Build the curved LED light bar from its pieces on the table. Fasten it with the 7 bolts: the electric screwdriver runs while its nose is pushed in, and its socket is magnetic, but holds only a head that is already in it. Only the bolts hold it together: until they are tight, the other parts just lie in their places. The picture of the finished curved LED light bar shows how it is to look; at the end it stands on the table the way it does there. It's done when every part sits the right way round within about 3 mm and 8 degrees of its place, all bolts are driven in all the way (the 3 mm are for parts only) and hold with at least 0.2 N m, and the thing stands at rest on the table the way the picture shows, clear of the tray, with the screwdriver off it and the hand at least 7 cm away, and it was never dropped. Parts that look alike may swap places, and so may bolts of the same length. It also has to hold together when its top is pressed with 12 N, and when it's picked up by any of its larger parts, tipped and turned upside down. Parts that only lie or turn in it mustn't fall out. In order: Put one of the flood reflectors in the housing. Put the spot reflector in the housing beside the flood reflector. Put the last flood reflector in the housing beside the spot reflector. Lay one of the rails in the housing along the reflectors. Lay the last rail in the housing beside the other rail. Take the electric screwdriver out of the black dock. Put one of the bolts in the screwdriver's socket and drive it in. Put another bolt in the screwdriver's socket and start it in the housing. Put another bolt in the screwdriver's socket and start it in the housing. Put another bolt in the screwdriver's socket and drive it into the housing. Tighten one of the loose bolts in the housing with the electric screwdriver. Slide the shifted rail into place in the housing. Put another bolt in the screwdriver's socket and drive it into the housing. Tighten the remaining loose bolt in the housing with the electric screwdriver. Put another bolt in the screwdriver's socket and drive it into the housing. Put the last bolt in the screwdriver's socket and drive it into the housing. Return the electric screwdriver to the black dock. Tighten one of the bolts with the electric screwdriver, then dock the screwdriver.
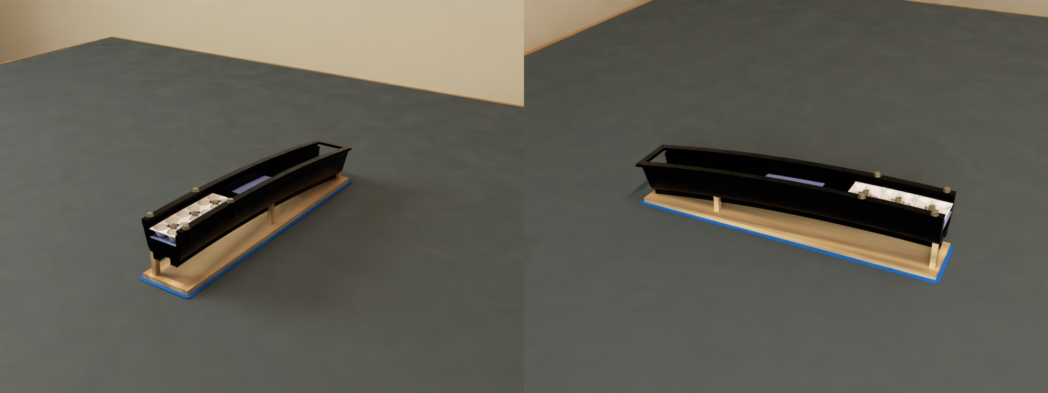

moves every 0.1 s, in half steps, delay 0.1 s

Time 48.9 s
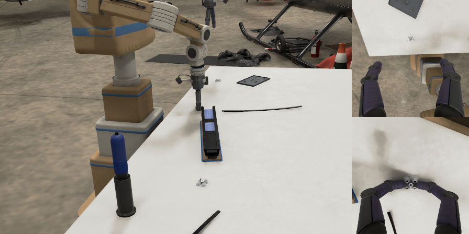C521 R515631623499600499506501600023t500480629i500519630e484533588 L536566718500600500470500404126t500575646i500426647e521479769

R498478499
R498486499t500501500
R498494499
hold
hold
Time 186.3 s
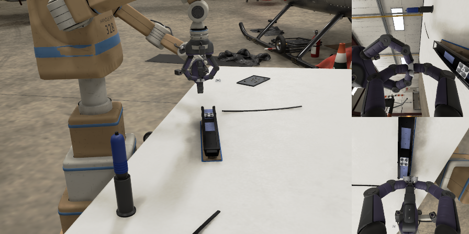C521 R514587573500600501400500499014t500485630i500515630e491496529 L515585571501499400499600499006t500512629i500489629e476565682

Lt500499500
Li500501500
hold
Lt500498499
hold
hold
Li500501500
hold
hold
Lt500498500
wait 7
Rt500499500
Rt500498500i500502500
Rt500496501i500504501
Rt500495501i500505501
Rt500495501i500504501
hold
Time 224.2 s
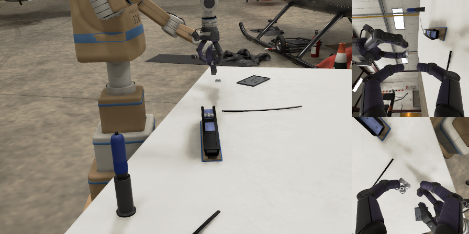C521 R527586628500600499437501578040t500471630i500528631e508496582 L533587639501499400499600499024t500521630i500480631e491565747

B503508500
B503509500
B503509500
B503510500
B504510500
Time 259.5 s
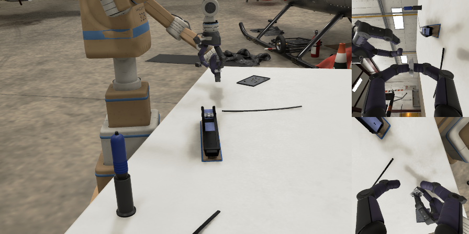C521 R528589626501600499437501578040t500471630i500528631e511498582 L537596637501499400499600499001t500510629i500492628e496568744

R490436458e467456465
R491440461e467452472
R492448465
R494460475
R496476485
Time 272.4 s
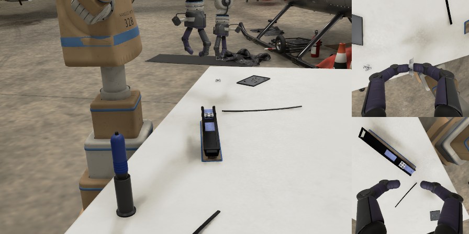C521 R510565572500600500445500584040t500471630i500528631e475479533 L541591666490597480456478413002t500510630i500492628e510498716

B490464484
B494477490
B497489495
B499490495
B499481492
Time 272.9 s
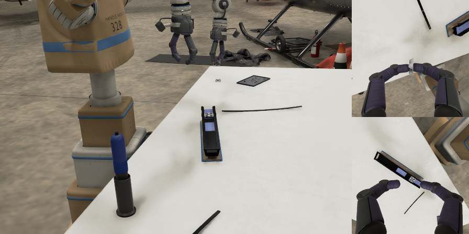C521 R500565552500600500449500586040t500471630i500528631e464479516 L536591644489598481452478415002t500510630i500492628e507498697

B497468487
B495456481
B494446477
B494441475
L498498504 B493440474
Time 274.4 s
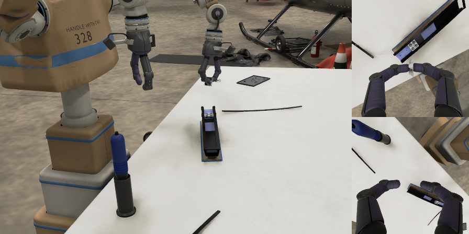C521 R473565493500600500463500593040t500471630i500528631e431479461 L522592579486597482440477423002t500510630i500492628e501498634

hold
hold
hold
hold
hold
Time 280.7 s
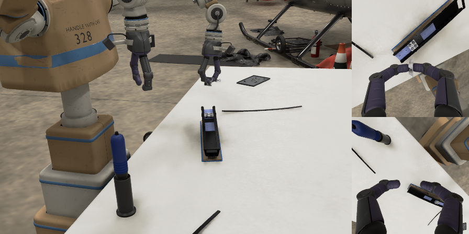C521 R473565493500600500463500593040t500471630i500528631e431479461 L522592578486597482440478423002t500510630i500491629e501499634

L501566498e511558481
L499564497500498500500
L498564499500496500500
L498558499
L500534500500498500500
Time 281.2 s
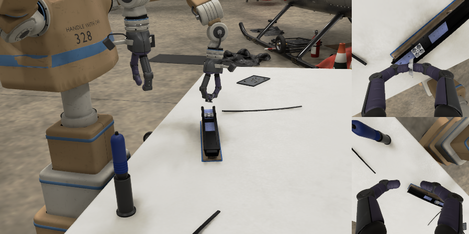C521 R473565493500600500463500593040t500471630i500528631e431479461 L522608577485597483442478422002t500510630i500491629e503511630

hold
L497498501
Li500505498
hold
hold
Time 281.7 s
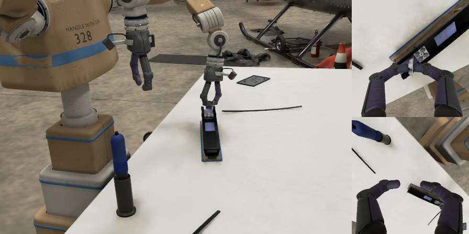C521 R473565493500600500463500593040t500471630i500528631e431479461 L522613577485597483442478421002t500510630i500491629e504514628

Li500504498
Lt500498499
Li500503498
hold
hold
hold
Li500504498
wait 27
Li500505497
hold
hold
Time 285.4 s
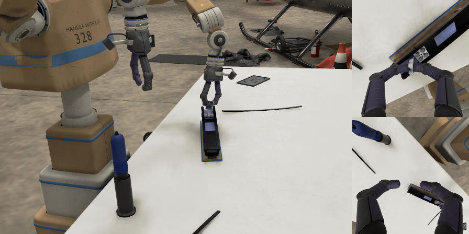C521 R473565493500600500463500593040t500471630i500528631e431479461 L522613577485597483442478421002t500510630i500491629e504514629

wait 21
L497498501
L497502501
L496508500500498500500
L496508500500490500500
L494502499500478500500
L494500499500470500500
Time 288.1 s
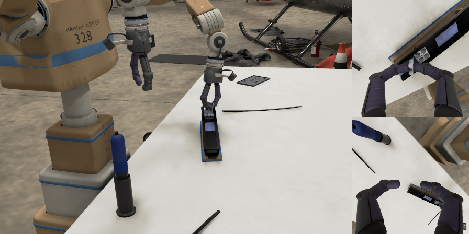C521 R473565493500600500463500593040t500471630i500528631e431479461 L522615577486597483445478420002t500510630i500491629e504515628

L496500498500468500500
L496500498500468500500
L496500498500468500500
L495502498498468499500
L495502498498468499500
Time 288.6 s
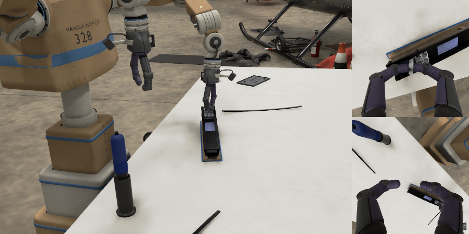C521 R473565493500600500463500593040t500471630i500528631e431479461 L522615576491597480469478408002t500510630i500492629e504517632

L495502498500468500500
L496500498500470500500
L496500498500476500500
L496500500500482500500
L497500501500490500500
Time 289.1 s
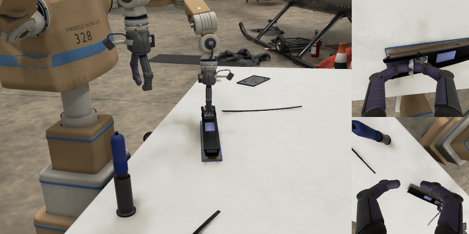C521 R473565493500600500463500593040t500471630i500528631e431479461 L521616575497597478496478403002t500510630i500492629e505520635

hold
hold
L497496501
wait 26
Li500504498
hold
hold
hold
hold
hold
hold
hold
hold
hold
hold
hold
Lt500497498
hold
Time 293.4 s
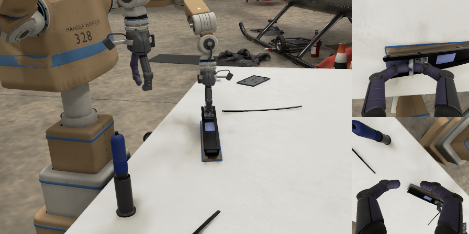C521 R473565493500600500463500593040t500471630i500528631e431479461 L521616575497597478499478403002t500510630i500492629e505520636

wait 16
L498498499t500498499
hold
L498496499
hold
Lt500499499i500502499
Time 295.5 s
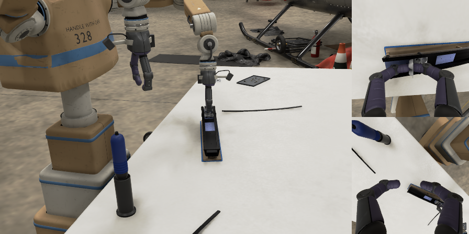C521 R473565493500600500463500593040t500471630i500528631e431479461 L521617575497597478499478403002t500510630i500492629e505520635

Lt500501500i500499500
L497498503t500502500i500498500
Lt500501500i500499500
L499498506t500502500i500498500
L500498511t500503500i500497500
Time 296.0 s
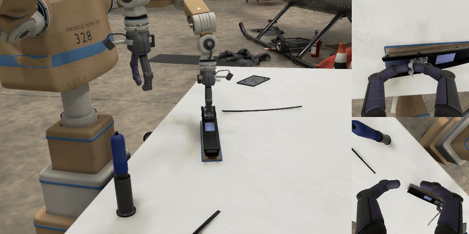C521 R473565493500600500463500593040t500471630i500528631e431479461 L521616575497597478499478403006t500512630i500490629e505520635

L498498514t500507500i500493501
L496496514t500503500i500496501
L497496512t500507500i500492501
L500496511t500502500i500496501
L500498509t500507500i500492500
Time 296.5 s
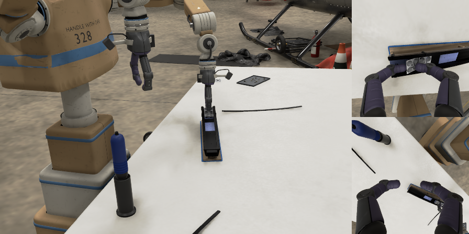C521 R473565493500600500463500593040t500471630i500528631e431479461 L521616577498597478499478403018t500518630i500483630e505520638

L499498508t500502500i500497500
Lt500505500i500495500
hold
hold
hold
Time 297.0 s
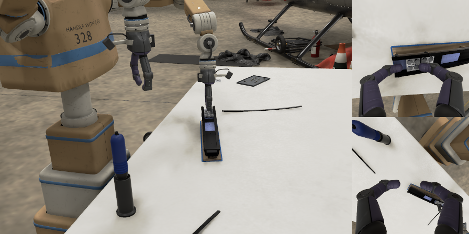C521 R473565493500600500463500593040t500471630i500528631e431479461 L521616579497597478499478403034t500526630i500475630e505520639

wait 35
L499496497
L499494488
L498494486
L498496490
L499500497
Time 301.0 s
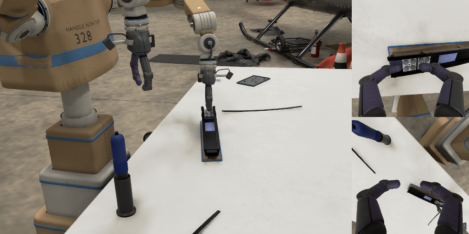C521 R473565493500600500463500593040t500471630i500528631e431479461 L521616576497597478499478403035t500526630i500475630e505519637

hold
L497498501
L498496499
L498494499
L497494497
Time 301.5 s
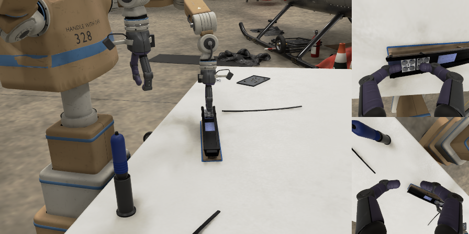C521 R473565493500600500463500593040t500471630i500528631e431479461 L521616576497597478499478403035t500526630i500475630e505520636

hold
hold
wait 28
L497500501
hold
hold
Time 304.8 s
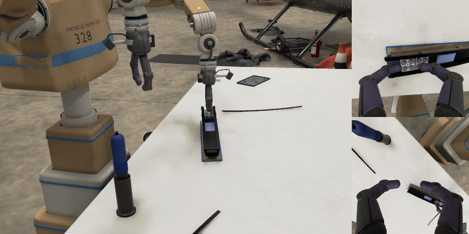C521 R473565493500600500463500593040t500471630i500528631e431479461 L521616575497597478499478403035t500526630i500475630e505520636

L500498500
hold
L497496501
L496494505
L498488505
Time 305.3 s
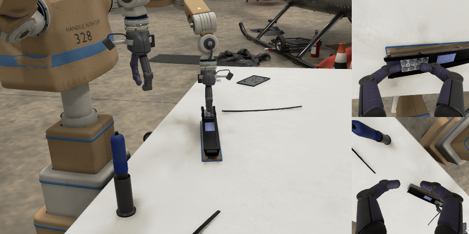C521 R473565493500600500463500593040t500471630i500528631e431479461 L521616575497597478499478403035t500526630i500475630e505520636

L497480503
L496470498
L497458497
L499448497
L498446499
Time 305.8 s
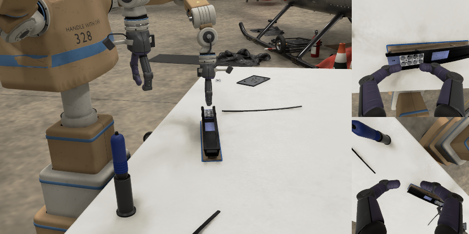C521 R473565493500600500463500593040t500471630i500528631e431479461 L521609575498597477499477403035t500526630i500475630e505516637

L499456502
L497476503
L497492501
hold
hold
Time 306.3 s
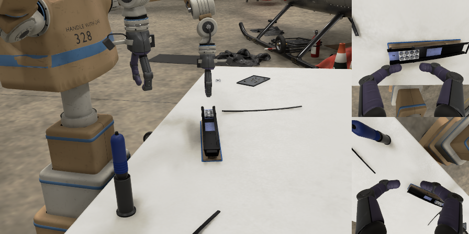C521 R473565493500600500463500593040t500471630i500528631e431479461 L521602575497597478499478403035t500526630i500475630e504511638

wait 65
L498496505
L497496516
L499494532503498499500i500499500
L500490559505498498500
L500486581507500499500t500501500i500499500
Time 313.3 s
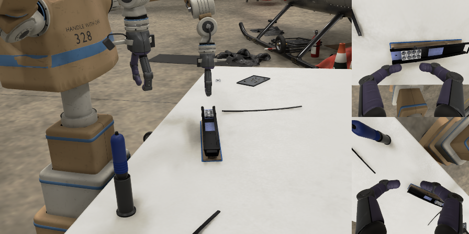C521 R473565493500600500463500593040t500471630i500528631e431479461 L521602579498598479499479402035t500526630i500474631e504510643

L503486596509500500500i500499500
L504484598509500500500t500501500i500498500
L499484598509500500500t500501500i500499500
L498484596509502500500t500501500i500499500
L499486598511502500500t500501500i500499500
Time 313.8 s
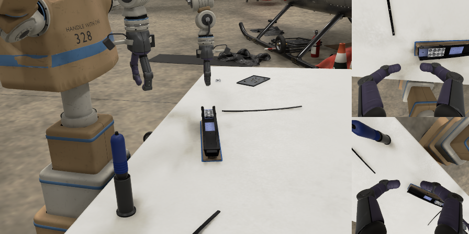C521 R473565493500600500463500593040t500471630i500528631e431479461 L522599601499599484499484401038t500527630i500473631e502507658

L502486597511500500500t500501500
L501484599509500500500t500501500i500499500
L500482597509500500500t500502500i500499500e473484549
L502480597509500500500t500501500i500499500
L504480594511500500500t500501500i500498500
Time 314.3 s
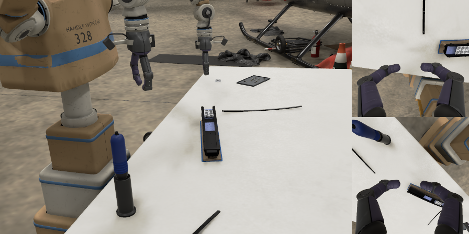C521 R473565493500600500463500593040t500471630i500528631e431479461 L523596627500600492498492400041t500529630i500472631e495504674

L502482593511500500500i500499500
L502484582509500500500
L501488562507500499500
L499492537505500498500
L499494517
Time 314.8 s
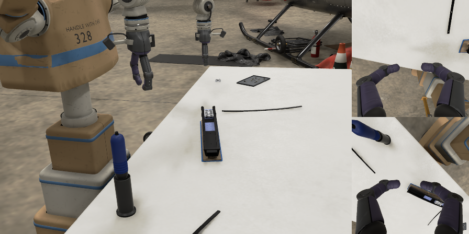C521 R473565493500600500463500593040t500471630i500528631e431479461 L524592649500600499498499400043t500530630i500471631e488502685

hold
hold
hold
hold
hold
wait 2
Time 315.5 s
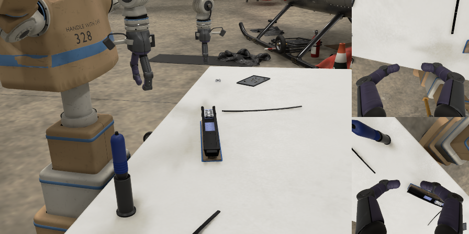C521 R473565493500600500463500593040t500471630i500528631e431479461 L524592651500600500498500400043t500530630i500471631e487502686

B500504500
B500516499
B500531498
B500545498
L500502511 B501554498
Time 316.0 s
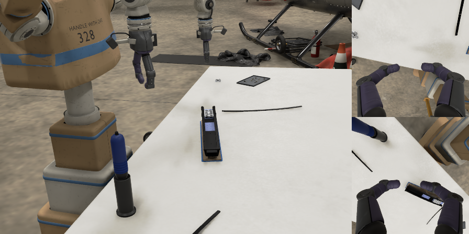C521 R475566500500600500463499593040t500471630i500528631e433479467 L527591658501600501498501400043t500530630i500471631e489502692

B501559498
B500558498
B500551498
B500540498
B500526499
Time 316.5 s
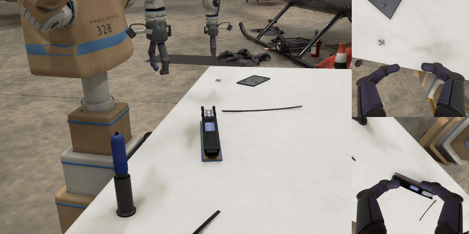C521 R483565528500600500464500593040t500471630i500528631e440479494 L536592685500600500497500400043t500530630i500471631e499502718

hold
hold
hold
hold
hold
